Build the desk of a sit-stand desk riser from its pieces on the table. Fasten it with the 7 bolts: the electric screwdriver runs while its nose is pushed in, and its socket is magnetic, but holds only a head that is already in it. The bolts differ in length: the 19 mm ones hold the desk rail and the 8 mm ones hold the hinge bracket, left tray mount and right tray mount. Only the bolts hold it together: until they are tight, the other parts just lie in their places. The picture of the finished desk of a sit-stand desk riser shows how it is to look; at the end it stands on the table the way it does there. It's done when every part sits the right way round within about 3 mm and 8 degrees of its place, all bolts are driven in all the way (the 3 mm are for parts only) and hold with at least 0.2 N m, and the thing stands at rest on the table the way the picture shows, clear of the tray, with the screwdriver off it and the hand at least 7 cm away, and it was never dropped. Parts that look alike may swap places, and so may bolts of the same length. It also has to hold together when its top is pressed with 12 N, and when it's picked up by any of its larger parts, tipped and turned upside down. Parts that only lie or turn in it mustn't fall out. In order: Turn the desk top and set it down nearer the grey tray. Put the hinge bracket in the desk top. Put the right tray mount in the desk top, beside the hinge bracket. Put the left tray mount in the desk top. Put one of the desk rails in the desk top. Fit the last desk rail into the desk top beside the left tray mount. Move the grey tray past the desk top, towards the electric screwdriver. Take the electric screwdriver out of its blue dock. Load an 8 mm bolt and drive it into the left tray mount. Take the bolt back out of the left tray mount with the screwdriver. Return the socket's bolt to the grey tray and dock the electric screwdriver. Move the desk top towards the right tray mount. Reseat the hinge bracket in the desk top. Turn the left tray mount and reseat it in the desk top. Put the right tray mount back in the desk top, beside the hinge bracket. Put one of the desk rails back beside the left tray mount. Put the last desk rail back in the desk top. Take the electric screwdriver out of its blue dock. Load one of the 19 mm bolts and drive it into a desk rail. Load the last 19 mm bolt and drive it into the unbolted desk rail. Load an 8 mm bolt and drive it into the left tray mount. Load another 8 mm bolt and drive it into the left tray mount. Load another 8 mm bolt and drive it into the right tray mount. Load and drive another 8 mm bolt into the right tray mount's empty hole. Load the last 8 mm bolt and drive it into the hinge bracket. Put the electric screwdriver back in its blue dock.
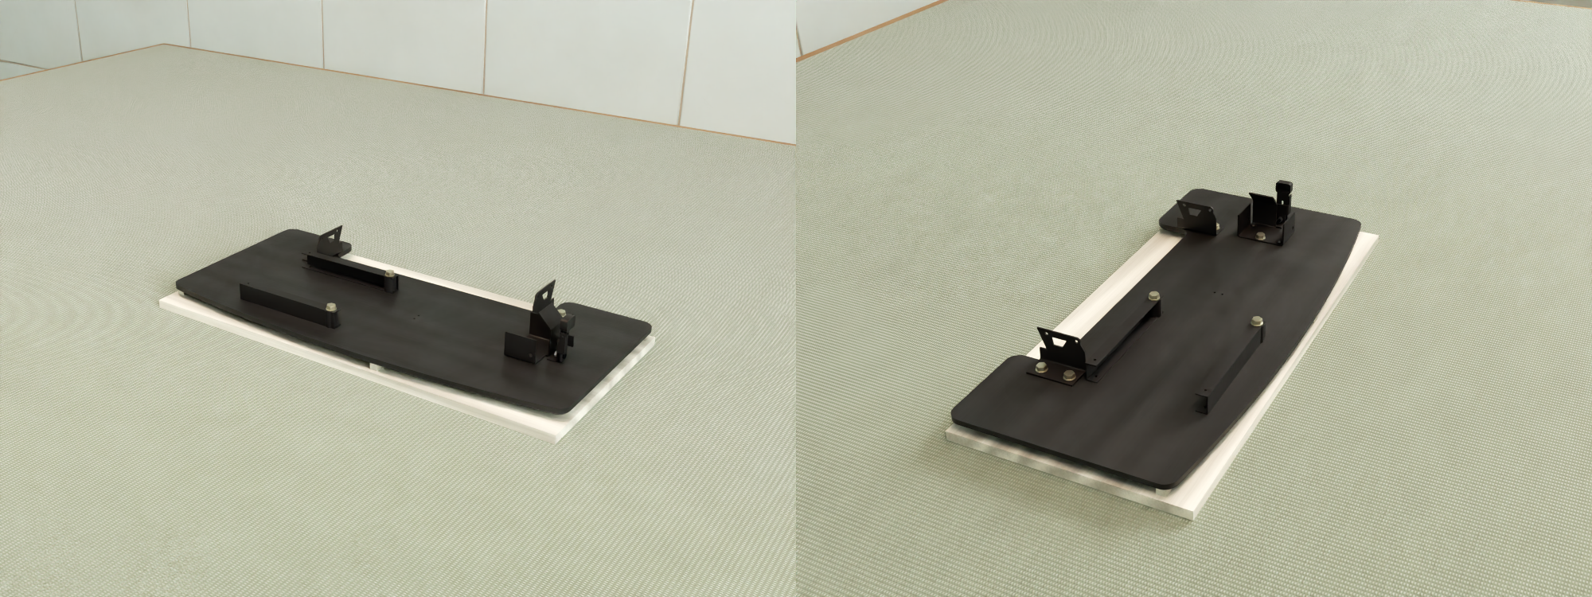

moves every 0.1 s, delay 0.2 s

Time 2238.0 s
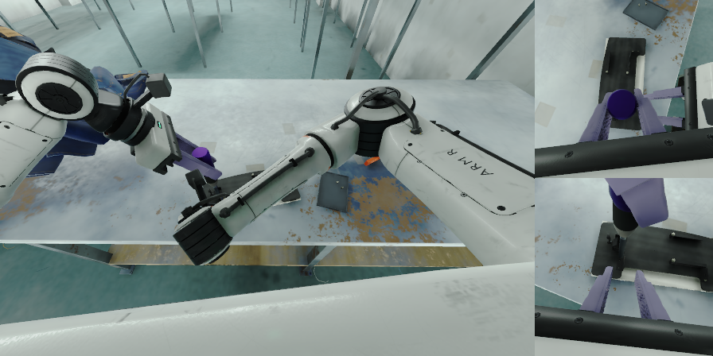C554 R469617309487582556597500523040e541545309 L467588321546586522544500410037e383564267 E494554

hold
hold
hold
hold
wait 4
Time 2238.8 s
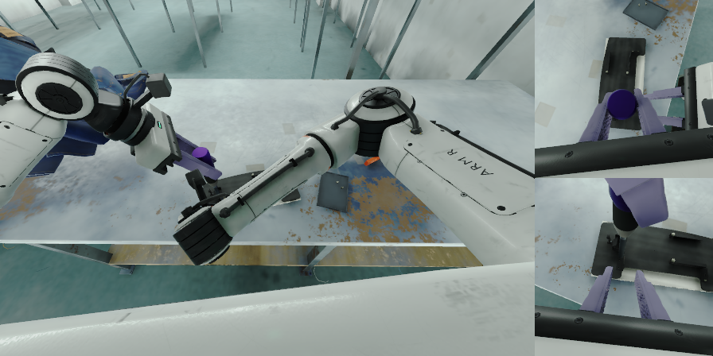C554 R469617309487582556597500523040e541545309 L467588321546586522544500410037e383564267 E494554

hold
hold
hold
hold
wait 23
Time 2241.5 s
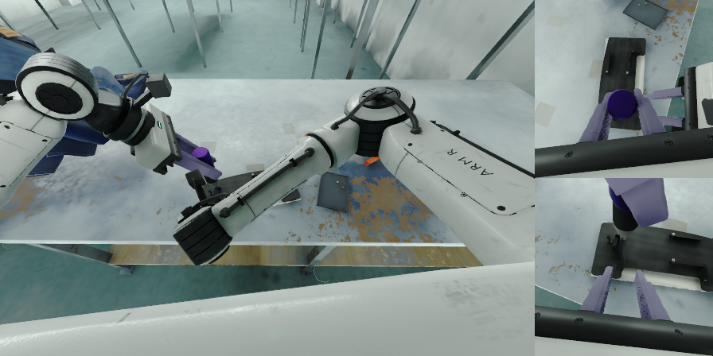C554 R469617309487582556597500523040e541545309 L467588321546586522544500410037e383564267 E494554

hold
hold
hold
hold
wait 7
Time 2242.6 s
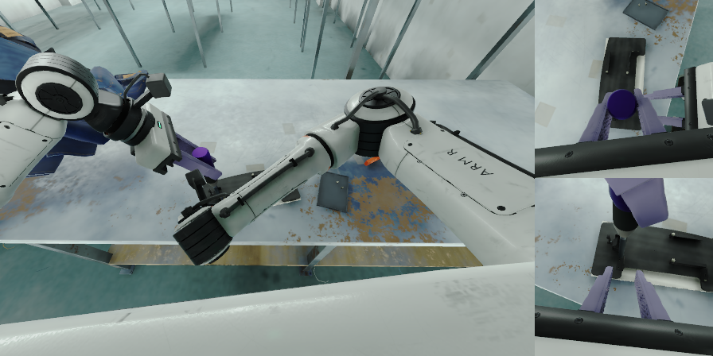C554 R469617309487582556597500523040e541545309 L467588321546586522544500410037e383564267 E494554

hold
hold
hold
hold
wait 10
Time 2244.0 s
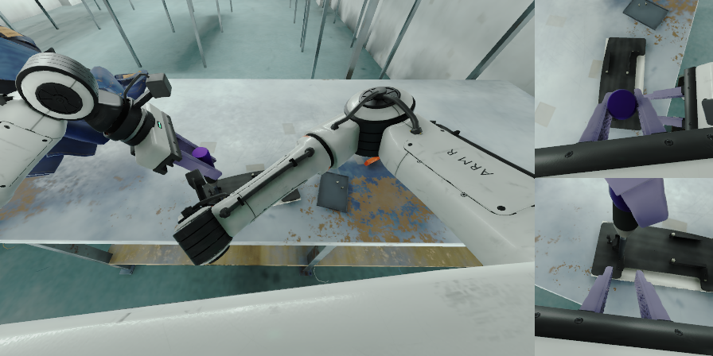C554 R469617309487582556597500523040e541545309 L467588321546586522544500410037e383564267 E494554

hold
hold
hold
hold
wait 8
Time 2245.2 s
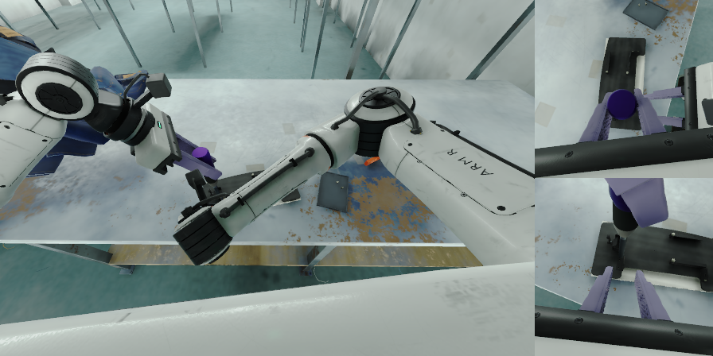C554 R469617309487582556597500523040e541545309 L467588321546586522544500410037e383564267 E494554

hold
hold
hold
hold
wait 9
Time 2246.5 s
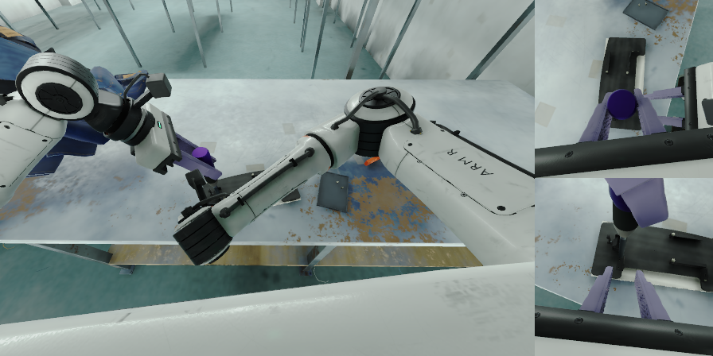C554 R469617309487582556597500523040e541545309 L467588321546586522544500410037e383564267 E494554

hold
hold
hold
hold
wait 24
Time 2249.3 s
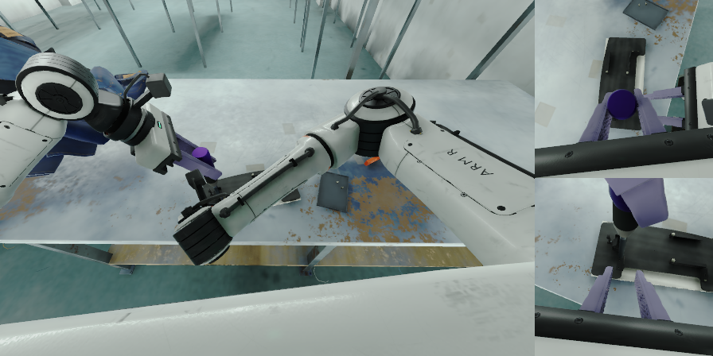C554 R469617309487582556597500523040e541545309 L467588321546586522544500410037e383564267 E494554

hold
hold
hold
hold
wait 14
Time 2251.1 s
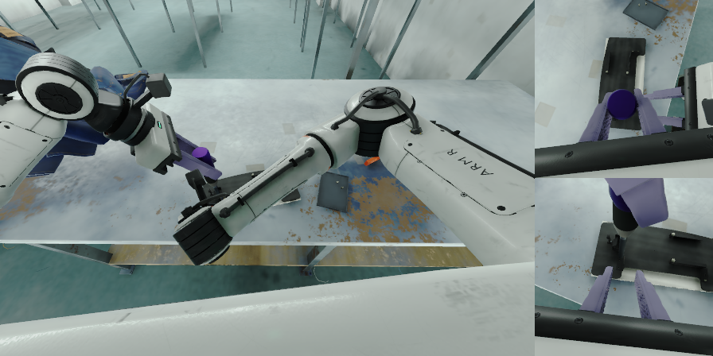C554 R469617309487582556597500523040e541545309 L467588321546586522544500410037e383564267 E494554

hold
hold
hold
hold
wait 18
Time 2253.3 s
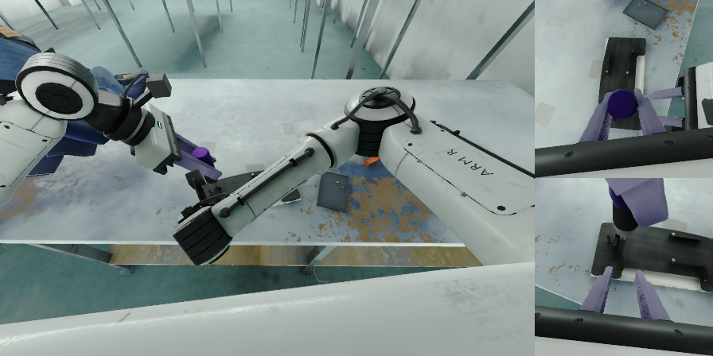C554 R469617309487582556597500523040e541545309 L467588321546586522544500410037e383564267 E494554

hold
hold
hold
hold
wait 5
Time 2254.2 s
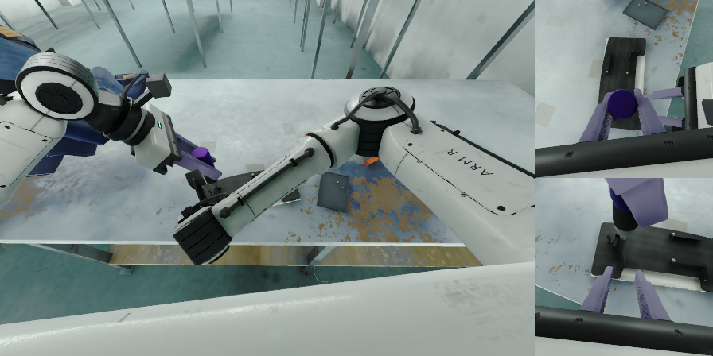C554 R469617309487582556597500523040e541545309 L467588321546586522544500410037e383564267 E494554

hold
hold
hold
hold
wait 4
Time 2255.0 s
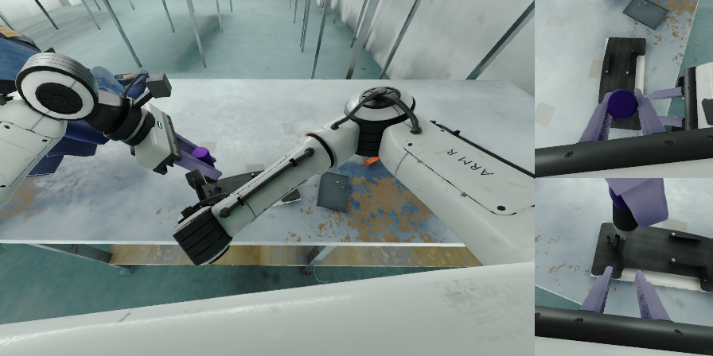C554 R469617309487582556597500523040e541545309 L467588321546586522544500410037e383564267 E494554

hold
R500501501500500500471
R500504503
R499507505
R499507505e499500499
R499507504500501500500
R498508504
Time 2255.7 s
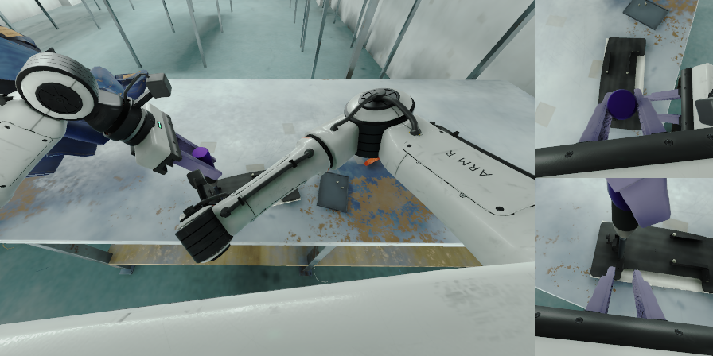C554 R469619310487582556597500523021e541545309 L467588321546586522544500410037e383564267 E494554

R498509505
R498508506
R499508505
R499507503
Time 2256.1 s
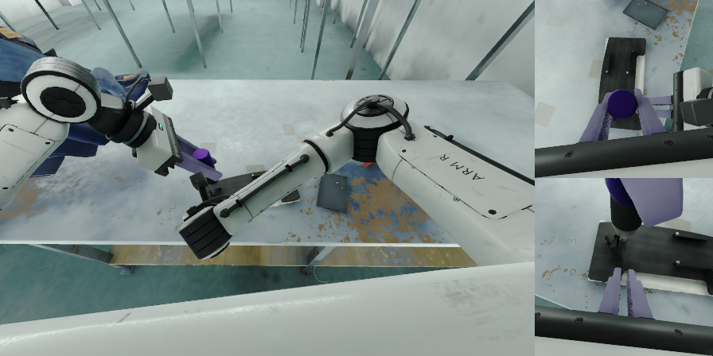C554 R468623312487582556598500522011e540547308 L467589321546586522544500410037e383564266 E494554

R499505503
hold
R500501501
R499502501
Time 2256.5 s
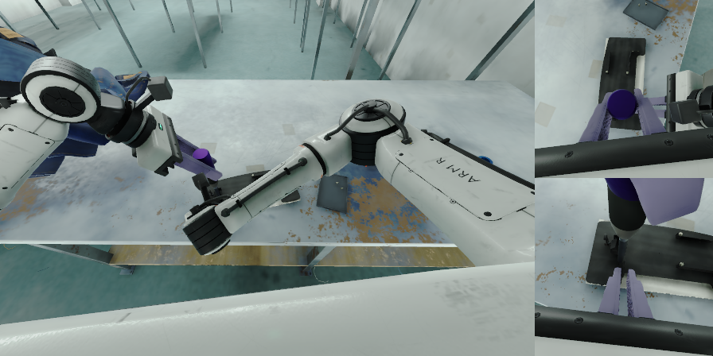C554 R468626314487582556598500522011e541549308 L467589321546586522544500410037e383564266 E494554

R499502502
hold
R500500500
R500500500500500500489
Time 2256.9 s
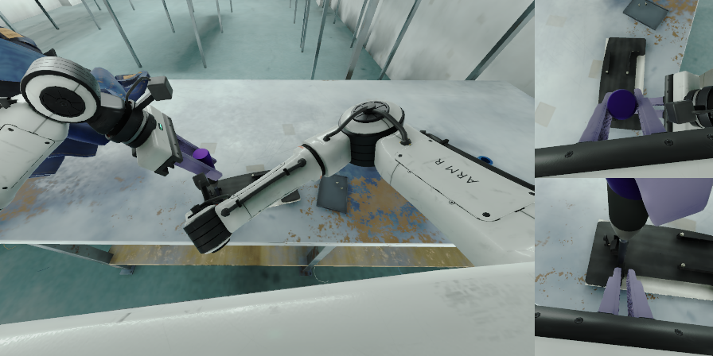C554 R467627315487582556597500522011e541549308 L467589321546586522544500410037e383564266 E494554

hold
hold
hold
hold
hold
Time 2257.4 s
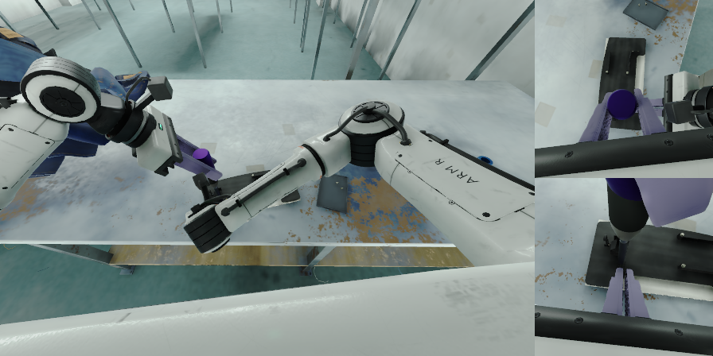C554 R467627315487582556597500522000e541549308 L467589321546586522544500410037e383564267 E494554

hold
hold
hold
hold
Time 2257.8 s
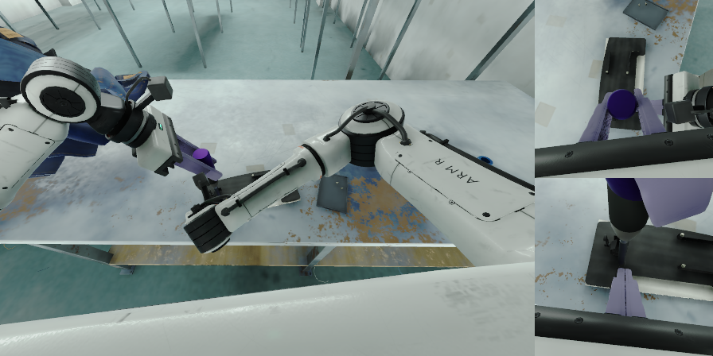C554 R467627315487582556597500522000e541549308 L467589321546586522544500410037e383564267 E494554

hold
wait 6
R500499500
R499499500
R499499500
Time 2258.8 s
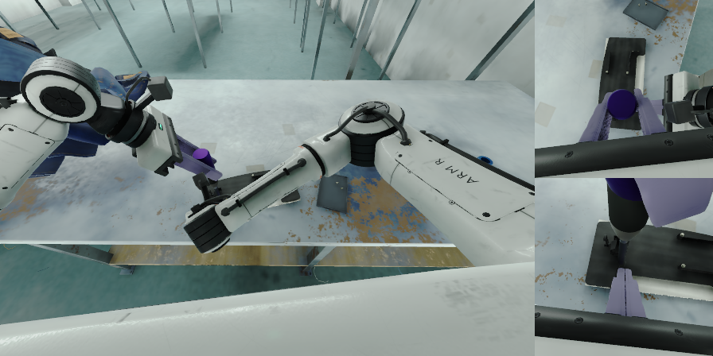C554 R467627315487582556597500522000e541549308 L467589321546586522544500410037e383564267 E494554

R499499499
hold
hold
R500501500
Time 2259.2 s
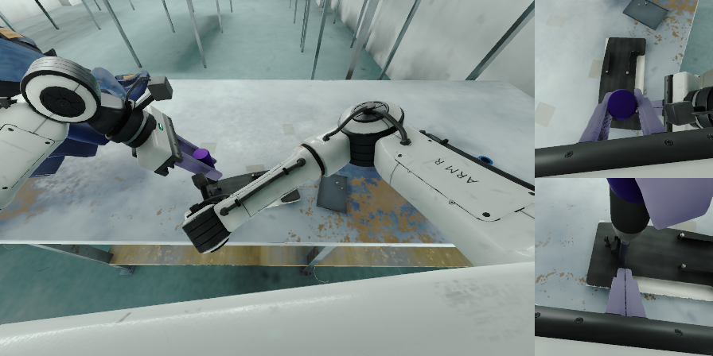C554 R467627315487582556597500522000e540549308 L467589321546586522544500410037e383564266 E494554

hold
hold
hold
hold
hold
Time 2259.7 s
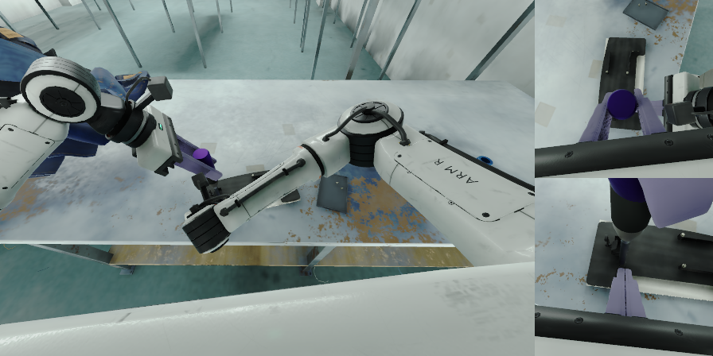C554 R467627315487582556597500522000e540550308 L467589321546586522544500410037e383564266 E494554

hold
hold
hold
hold
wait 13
